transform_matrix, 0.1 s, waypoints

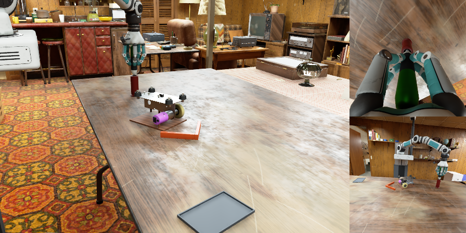R 589 490 169, -3 1 -100, 18 98 0, 24, tips 0 -23 146, 20 -7 147, 12 15 146, -10 15 147, -20 -6 147. Base. Camera 171 -961 437, 38 86 -35, 92 -40 0
matrix: -0.983 0.180 -0.029 0.589 0.179 0.984 0.006 0.490 0.030 0.001 -1.000 0.169; gripper: 0.024; thumb: 0.000 -0.023 0.146; index: 0.020 -0.007 0.147; middle: 0.012 0.015 0.146; ring: -0.010 0.015 0.147; little: -0.020 -0.006 0.147
base: 0.000 0.000 0.000

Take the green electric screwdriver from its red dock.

matrix: -0.983 0.180 -0.030 0.590 0.180 0.984 0.005 0.487 0.030 0.000 -1.000 0.225; gripper: 0.009; thumb: 0.000 -0.007 0.137; index: -0.005 0.001 0.132; middle: -0.002 -0.003 0.133; ring: 0.005 -0.006 0.131; little: 0.005 0.002 0.132
